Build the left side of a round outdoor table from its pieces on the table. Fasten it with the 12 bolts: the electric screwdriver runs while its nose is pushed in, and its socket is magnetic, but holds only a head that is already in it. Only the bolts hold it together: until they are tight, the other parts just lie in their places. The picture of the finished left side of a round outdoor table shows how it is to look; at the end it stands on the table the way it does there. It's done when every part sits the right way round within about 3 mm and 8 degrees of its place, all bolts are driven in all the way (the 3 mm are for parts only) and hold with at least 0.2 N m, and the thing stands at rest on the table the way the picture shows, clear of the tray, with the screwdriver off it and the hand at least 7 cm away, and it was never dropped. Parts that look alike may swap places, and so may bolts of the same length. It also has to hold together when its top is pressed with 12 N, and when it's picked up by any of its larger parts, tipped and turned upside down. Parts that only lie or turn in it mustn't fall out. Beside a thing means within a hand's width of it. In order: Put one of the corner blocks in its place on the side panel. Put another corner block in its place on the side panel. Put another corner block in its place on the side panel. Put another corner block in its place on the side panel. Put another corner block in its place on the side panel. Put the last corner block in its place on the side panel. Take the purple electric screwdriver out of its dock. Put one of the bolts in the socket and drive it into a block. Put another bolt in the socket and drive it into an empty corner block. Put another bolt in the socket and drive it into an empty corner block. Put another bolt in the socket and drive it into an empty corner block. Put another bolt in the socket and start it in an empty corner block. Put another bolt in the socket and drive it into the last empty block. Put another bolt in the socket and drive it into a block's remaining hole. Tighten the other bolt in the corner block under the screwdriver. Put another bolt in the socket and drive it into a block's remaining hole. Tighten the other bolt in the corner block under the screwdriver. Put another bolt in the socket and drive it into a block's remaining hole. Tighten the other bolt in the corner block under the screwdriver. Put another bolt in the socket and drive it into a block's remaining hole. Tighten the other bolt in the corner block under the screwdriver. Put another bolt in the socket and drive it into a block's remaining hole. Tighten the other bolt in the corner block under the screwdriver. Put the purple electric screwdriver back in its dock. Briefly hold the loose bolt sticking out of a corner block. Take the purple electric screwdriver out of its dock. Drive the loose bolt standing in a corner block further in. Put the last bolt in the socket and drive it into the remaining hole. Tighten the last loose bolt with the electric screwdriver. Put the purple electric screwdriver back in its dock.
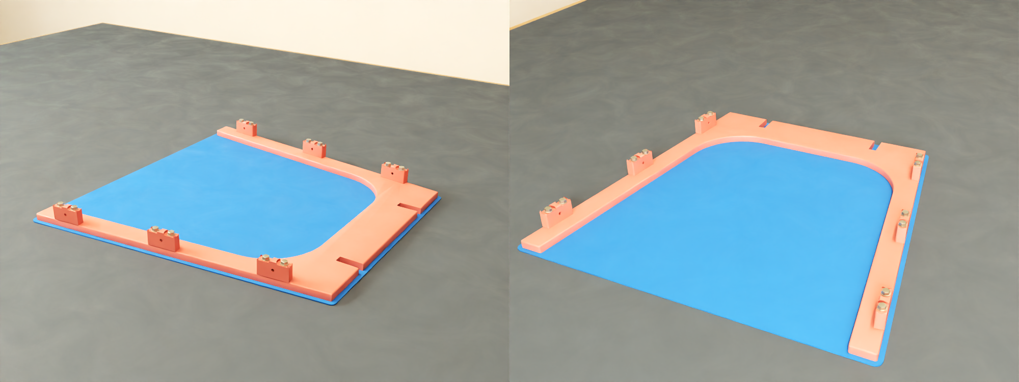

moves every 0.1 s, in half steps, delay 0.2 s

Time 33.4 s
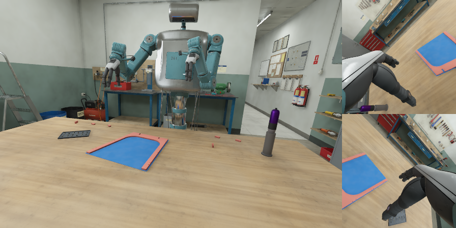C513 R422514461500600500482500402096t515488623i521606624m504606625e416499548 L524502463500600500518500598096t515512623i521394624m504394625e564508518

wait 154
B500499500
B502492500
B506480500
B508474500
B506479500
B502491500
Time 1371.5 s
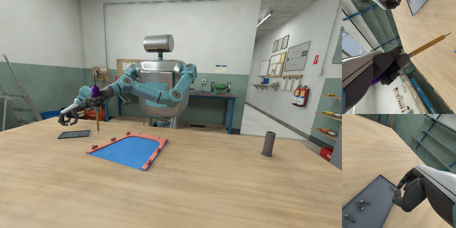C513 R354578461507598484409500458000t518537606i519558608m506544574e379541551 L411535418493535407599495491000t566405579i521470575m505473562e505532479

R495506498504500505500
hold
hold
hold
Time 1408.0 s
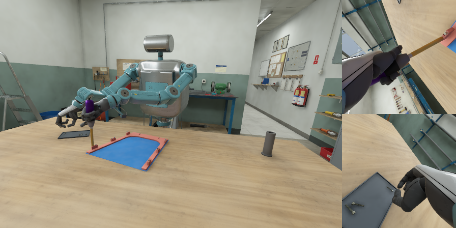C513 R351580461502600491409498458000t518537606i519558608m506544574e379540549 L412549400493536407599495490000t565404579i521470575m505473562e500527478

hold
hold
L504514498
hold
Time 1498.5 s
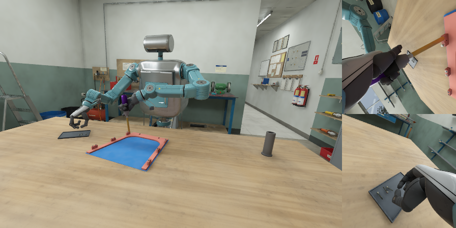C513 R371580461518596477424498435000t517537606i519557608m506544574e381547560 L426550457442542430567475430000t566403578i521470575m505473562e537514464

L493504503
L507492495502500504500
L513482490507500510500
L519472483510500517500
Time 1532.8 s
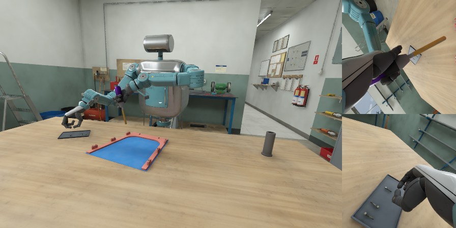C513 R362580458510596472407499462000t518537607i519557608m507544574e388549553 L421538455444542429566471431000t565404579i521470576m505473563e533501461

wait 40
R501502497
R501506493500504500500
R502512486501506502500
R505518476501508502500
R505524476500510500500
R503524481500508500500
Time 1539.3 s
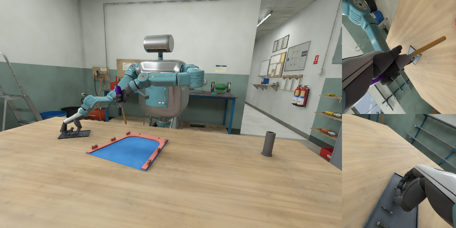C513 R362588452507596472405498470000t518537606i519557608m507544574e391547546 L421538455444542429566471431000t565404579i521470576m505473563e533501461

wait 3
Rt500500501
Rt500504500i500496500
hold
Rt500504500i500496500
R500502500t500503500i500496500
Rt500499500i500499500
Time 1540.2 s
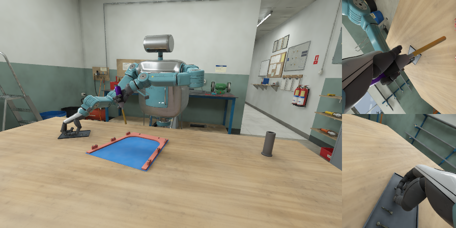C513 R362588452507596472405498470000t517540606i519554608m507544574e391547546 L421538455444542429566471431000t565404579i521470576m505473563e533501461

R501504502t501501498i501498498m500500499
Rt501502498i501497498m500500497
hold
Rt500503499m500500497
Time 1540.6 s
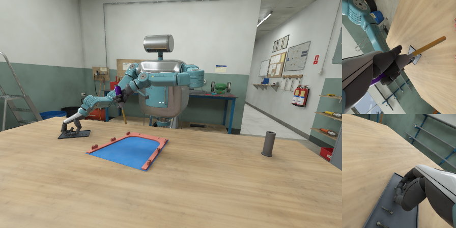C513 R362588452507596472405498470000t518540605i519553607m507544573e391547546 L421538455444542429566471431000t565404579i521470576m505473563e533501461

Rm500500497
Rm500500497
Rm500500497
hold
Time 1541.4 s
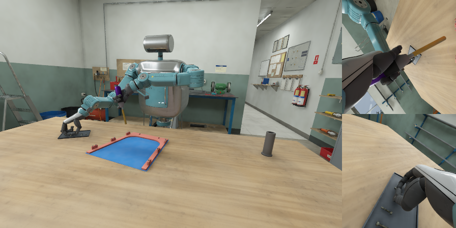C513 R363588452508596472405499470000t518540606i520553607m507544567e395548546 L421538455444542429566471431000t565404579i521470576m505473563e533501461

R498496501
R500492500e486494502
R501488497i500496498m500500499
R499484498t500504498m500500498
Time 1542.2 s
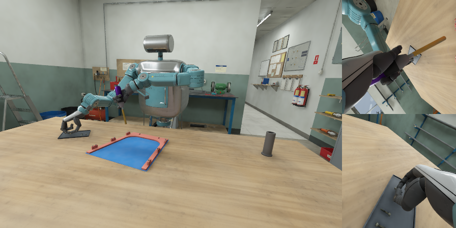C513 R362585452507596472405498470000t518540606i519553608m507544565e392547546 L421538455444542429566471431000t565404579i521470576m505473563e533501461

hold
hold
Rm500500499
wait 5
R501498502 L500494500
R501492502 L497484503
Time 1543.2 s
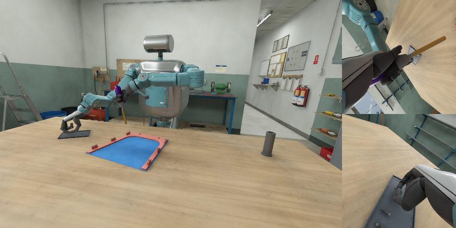C513 R362585452507596472405498470000t518540606i519553608m507545563e392547546 L421538455444542429566471431000t565404579i521470576m505473563e533501461

R503482503497500499500 L493468505503500501500
R509470505494498496500 L488448508503498503500
R513460510489498494500 L479434512503496507500
R519450513483496492500 L466430517505496511500
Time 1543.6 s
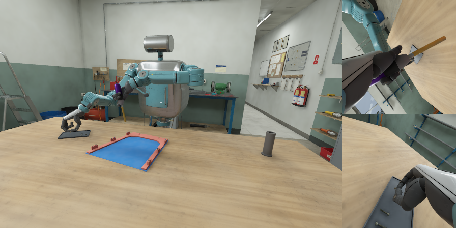C513 R363581452509595470405499469000t518540606i519553608m507545563e391548547 L419531455444542429567473431000t565404579i521470576m505473563e532498460

R525446517477496488500 L453430523508494514500
R531448521474494485500 L445436529509494516500
R536458521471494484500 L440442533510494517500
R538472522469494483500 L443452530510492517500
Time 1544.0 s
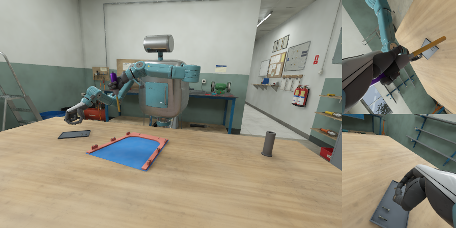C513 R369570455517588456406501466000t518540606i519553608m507545562e391552555 L410517460442540429572483432000t565404579i521470576m505473563e523495461

R538484522469492483500e510526561 L451462524509492516500
R534494522469492483500 L464474518505496511500
R534498522469494483500 L479484512503498507500
R536502521469494483500 L491498504
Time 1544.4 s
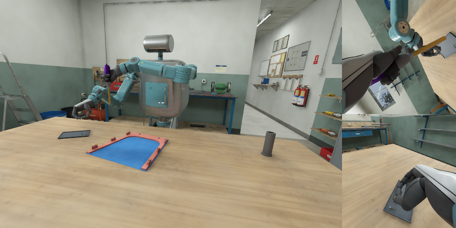C513 R377565459530573438408504461000t518540606i519553608m507545562e393557567 L399508465441537428576495435000t565404579i521470576m505473563e513497463

R538500521466494482500 L500506500
R538498521466494482500
R537496523469494483500
R538492522469492483500 L500498500
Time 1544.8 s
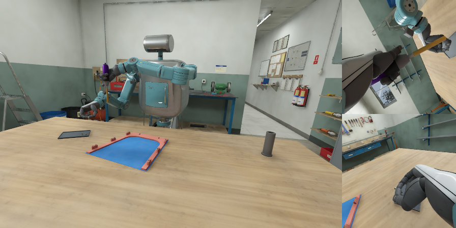C513 R386564463540552424410505456000t518540606i519553608m507545562e400562579 L398509466441537428576497436000t565404579i521470576m505473563e512498464

R538488521469492483500
R536484521469494483500
R536482521469494483500
R538482521467494484500
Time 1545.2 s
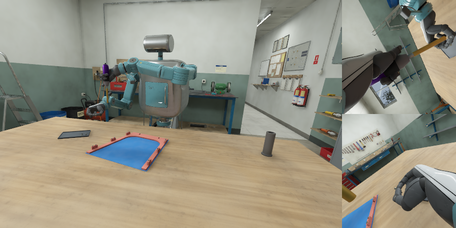C513 R394561468549528417413505450000t518540606i519553608m507545562e404564589 L398509466441537428576497436000t565404579i521470576m505473563e512498464

R537482519467494484500
R539482518469492483500
R536482517470492483500
R531484515474494485500
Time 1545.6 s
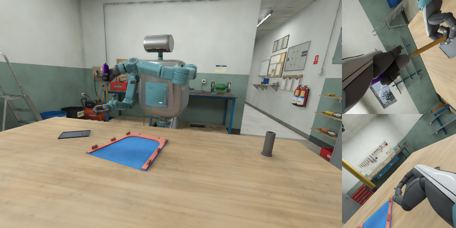C513 R402555472555501416416502445000t518540606i519552608m507545562e406564596 L398509466441537428576497436000t565404579i521470576m505473563e512498464

R525488511478496490500
R517492508483498492500
R511496504491498495500
R505498502497498497500
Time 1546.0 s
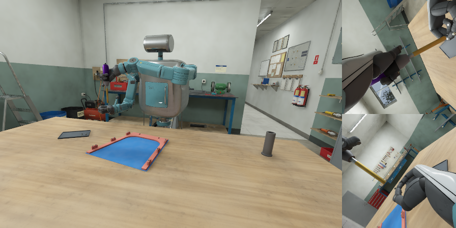C513 R408552474557483419418500443000t518540606i519552608m507545562e406563598 L398509466441537428576496436000t565404579i521470576m505473563e512498464

hold
hold
hold
hold
hold
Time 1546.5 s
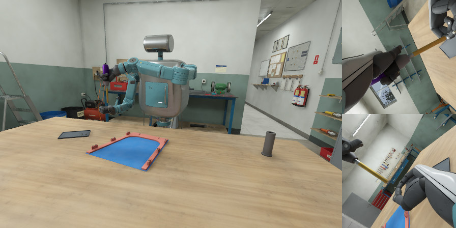C513 R408551475557481420419500442000t518540606i519552608m507545562e405563598 L398509466441537428576496436000t565404579i521470576m505473563e512498464

hold
hold
hold
hold
hold
Rt500505497
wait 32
L500500500
L503504501
L503508503
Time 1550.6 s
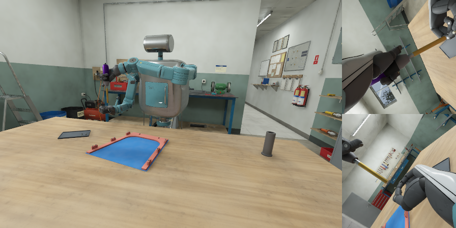C513 R408551475557481420419500442000t518540606i519552608m507545562e405563598 L398509466441537428576496436000t565404579i521470576m505473563e512498464

L505510502
L505510502
L503510501
L501510502
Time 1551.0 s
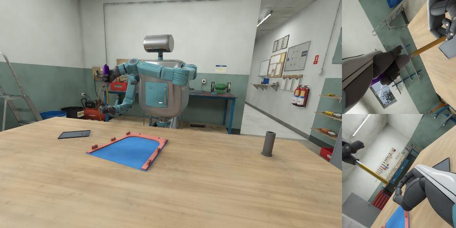C513 R408551475557481420419500442000t518540606i519552608m507545562e405563598 L399511466441537428576496436000t565404579i521470576m505473563e513500464

L501508502
L501506502
L502506499
L500506500
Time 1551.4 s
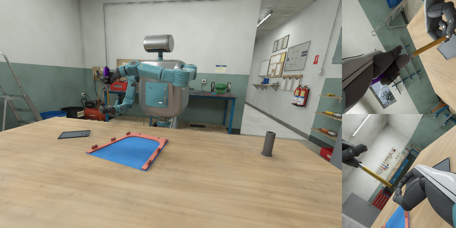C513 R408551475557481420419500442000t518540606i519552608m507545562e405563598 L399513466441537428576496436000t565404579i521470576m505473563e513502464

L500504500
hold
L500500500
L501500502
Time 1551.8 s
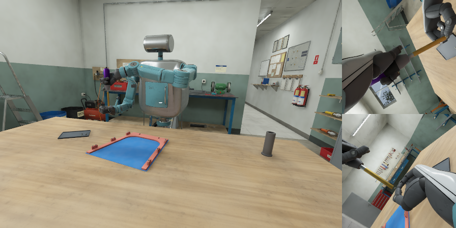C513 R408551475557481420419500442000t518540606i519552608m507545562e405563598 L399514466441537428576496436000t565404579i521470576m505473563e513502464

L499502503
hold
L500500500
hold
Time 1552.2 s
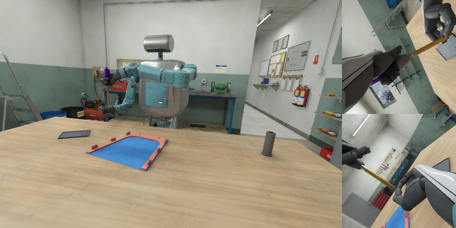C513 R408551475557481420419500442000t518540606i519552608m507545562e405563598 L399515466441537428576496436000t565404579i521470576m505473563e513503464

L500500500
hold
L498500501
hold
L500500500
L500500500
L500500500
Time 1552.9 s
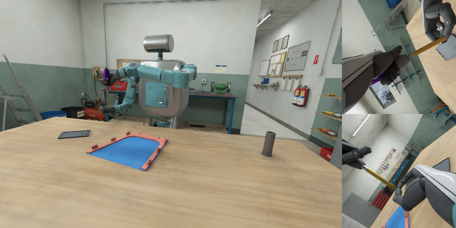C513 R408551475557481420419500442000t518540606i519552608m507545562e405563598 L399515466441537428576496436000t565404579i521470576m505473563e513503464

hold
L499500503
hold
L500502500
hold
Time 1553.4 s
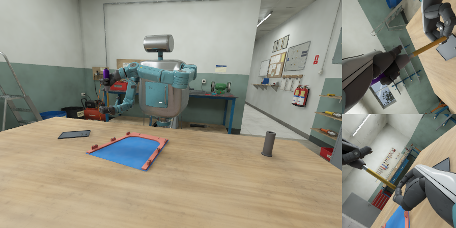C513 R408551475557481420419500442000t517540606i519552608m507545562e405563598 L398515466441537428576496436000t565404579i521470576m505473563e513503464

L499500498
L500498500
hold
hold
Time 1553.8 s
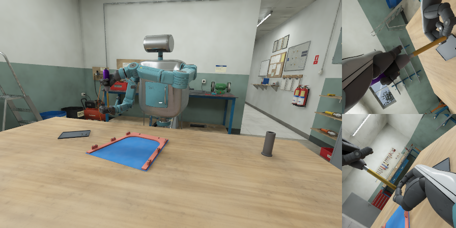C513 R408551475557481420419500442000t517540606i519552608m507545562e405563598 L398516466441537428576496435000t565404579i521470576m505473563e513503464

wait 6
L500498500
L499496498
hold
L500496500
hold
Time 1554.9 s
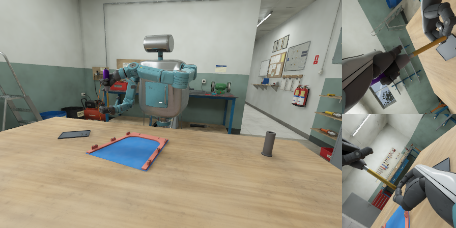C513 R408551475557481420419500442000t517540606i519552608m507545562e405563598 L398515466441537428576496436000t565404579i521470576m505473563e513503464

hold
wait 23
Rt500504498i501496498
Rt500501499i500499499
Rt500499500i500501500
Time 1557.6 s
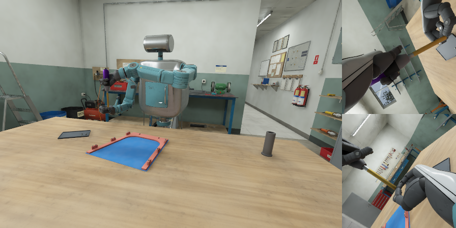C513 R408551475557481420419500442000t517540606i519552608m507545562e405563598 L398515466441537428576496436000t565404579i521470576m505473563e513503464

Rt500498500
Rt500498500i500502500
Rt500497500i500503500
Rt500494501i499507500m500499502
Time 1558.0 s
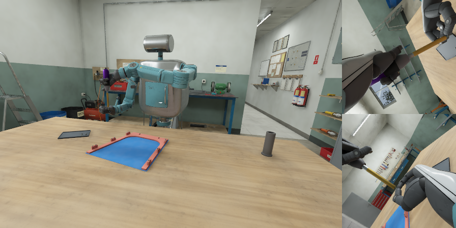C513 R408552475557481420419500442000t517539606i519554608m507545562e405563598 L398515466441537428576496436000t565404579i521470576m505473563e513503464

Ri499507500m500499506
Rt500496500 L501498502
Rm500500506
Rm499500506
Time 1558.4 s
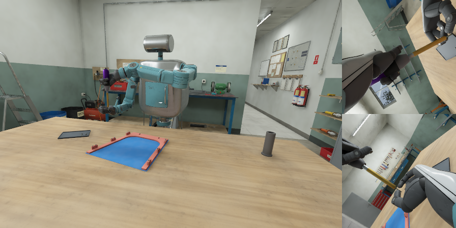C513 R408551475557481420419500442004t517533607i518561608m507544567e405563598 L398515466441537428576496436000t565404579i521470576m505473563e513503464

L500496500
Rm500499503 L502492499
Rm500500502 L504486498
R499502503 L507482497502498499500
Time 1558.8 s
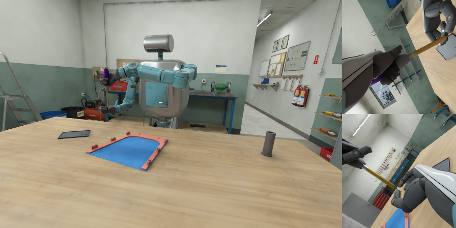C513 R408551475557481420419500442005t517533606i518562608m506544573e405563598 L398514466441537428576496436000t565404579i521470576m505473563e513503464

R496502506 L518480492502494499500
R493504510 L529484483500490500500
R487508519 L546494471500484500500
R479512527503500501500t500502500i500497500 L562506462502478499500
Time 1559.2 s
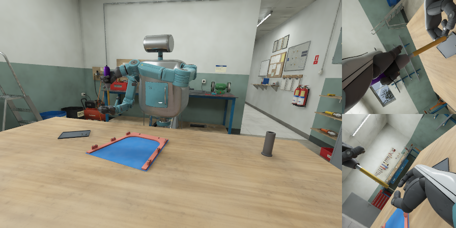C513 R408552476557481420419500442005t517533606i518562608m506544574e404563599 L402511464444537426579497439000t565404579i521470576m505473563e515501463

R475514527509500505500t500501500i500499500 L572516455502474499500
R472516521512502508500t500503499i500497499m500500499 L577522451500472500500
R471516508518502512500t501505498i501495498m500500497 L578524448500472500500
R472514497524502515500t501505498i501495498 L576526449500472500500
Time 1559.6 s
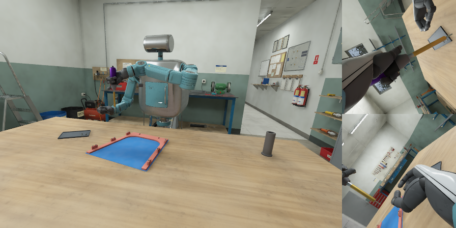C513 R402555481557487419418501442003t517534606i518561608m506544574e400560605 L417514454458537417589497454000t565404579i521470576m505473563e526505462

R476512486530502517500i501496498m500500497 L577530451501472497500
R479512483530504519500t500503499m500500497 L578532450501472497500
R480512480530504519500i500498500m500500497 L579528447500470500500e556514508
R480512480530504519500t500502500i500498500m500500497 L580526445500470500500
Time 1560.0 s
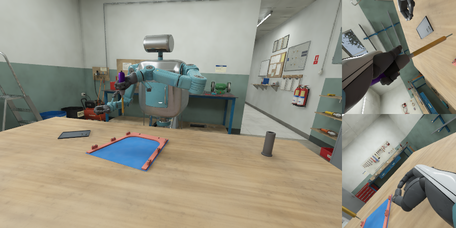C513 R397559479556511418417502444000t518539604i519556605m506544570e399560604 L435520443476537410596497472000t565404579i521470576m505473563e539510463

R480512480530504519500t500502500i500498500m500500497 L580526445502472499500
R480512480532504519500t499496503i499503502m500500506 L580528445502472499500
R480514478532502519500 L581528446500472500500
R481514478530502519500 L581528446500472500500e548504514
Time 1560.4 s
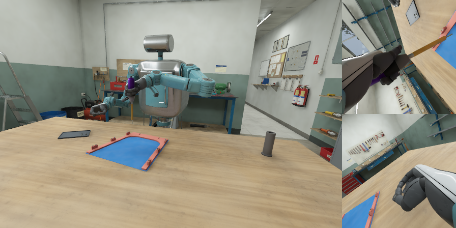C513 R392563475550537422415503447000t518540604i519554606m506543568e399561596 L453526430495537407600497493000t565404579i521470576m505473563e550513465

R480514478530504519500 L579528445500472500500
R480514480532504519500 L575528447502472499500
R480514480532504519500 L565526454502476499500
R481514478530502519500 L553520461500480500500
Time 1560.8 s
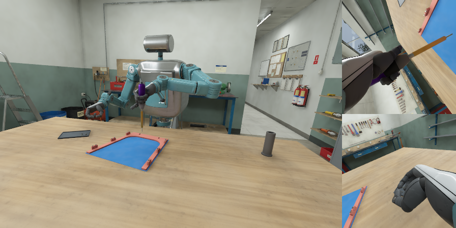C513 R388567471542560432414503450000t517537607i518558608m506543574e395561585 L471533419514537408599497514000t565404579i521470576m505473563e560515469

R481516478530502519500 L539514474500484500500
R481516476530504519500e480480441 L525508482500490500500
R481514476532504519500 L510504493
R481510476532502519500 L502500499503498501500
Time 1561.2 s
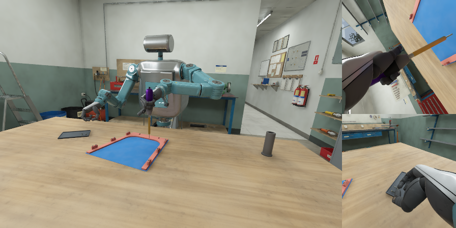C513 R383572466531579447412502452000t517537607i518558608m506543574e391558573 L480536412525536410597497525000t565404579i521470576m505473563e563515471

R483510477530502519500
R483512477530504519500
R483514477530504519500
R483516477530502519500
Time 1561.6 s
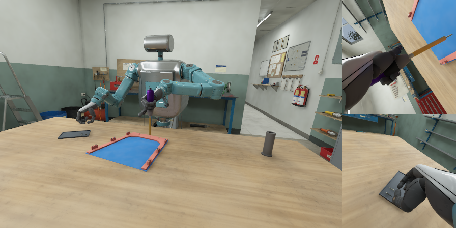C513 R379575462518593467411501455000t517537607i518558608m506543574e389553559 L481536412525537411596497526000t565404579i521470576m505473563e563515471

R484516479527502516500
R487516482522502514500
R491512489516502511500
R497508493510502507500
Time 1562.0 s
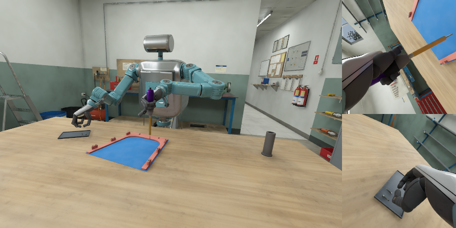C513 R375579458505599487410499456000t517537607i518558608m506543574e391547548 L480536412525537411596497526000t565404579i521470576m505473563e563515471

R497504497
hold
R500500500500500500500
hold
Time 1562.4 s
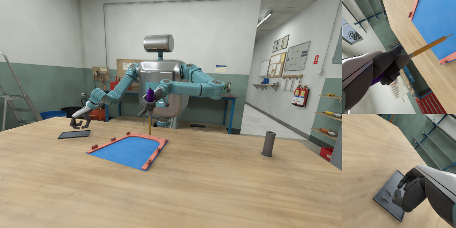C513 R374580457502600491410498457000t517537607i518558608m506543574e391546545 L480536412525537411596497526000t565404579i521470576m505473563e563515471

hold
hold
hold
hold
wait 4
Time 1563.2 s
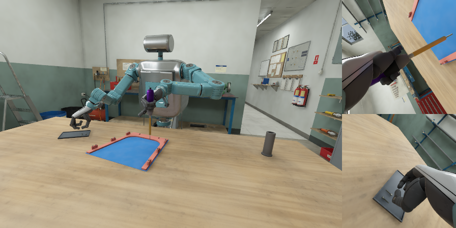C513 R374580457502600491410498457000t517537607i518558608m506543574e391546545 L480536412525537411596497526000t565404579i521470576m505473563e563515471

hold
hold
hold
hold
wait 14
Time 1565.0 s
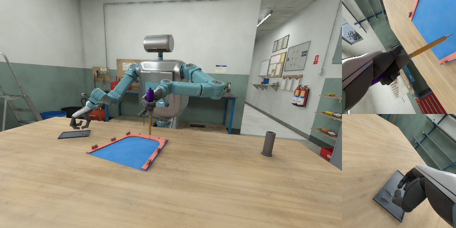C513 R374580457502600491410498457000t517537607i518558608m506543574e391546545 L480536412525537411596497526000t565404579i521470576m505473563e563515471

hold
hold
hold
hold
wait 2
